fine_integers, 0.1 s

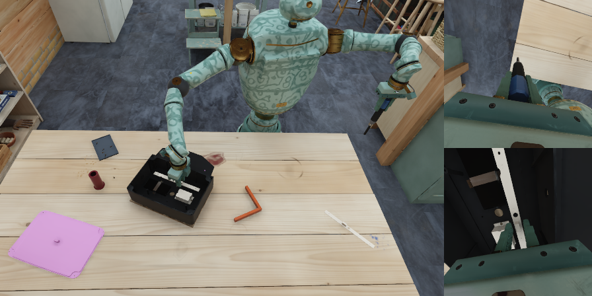R 431 -593 64, 0 -1 -100, -78 63 -1, 24. L 444 310 320, 0 0 -100, -26 -97 0, 27. Base. Camera 1117 -648 1083, -62 21 -76, 28 96 4
43065,-59264,6426,13588,-28298,196,2368,44402,30978,31971,-31131,4044,-38,2719,0,0,0

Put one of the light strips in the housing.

43006,-59289,7774,13596,-28318,190,2368,44388,30961,32059,-31125,4029,-59,42,-2,3,-1
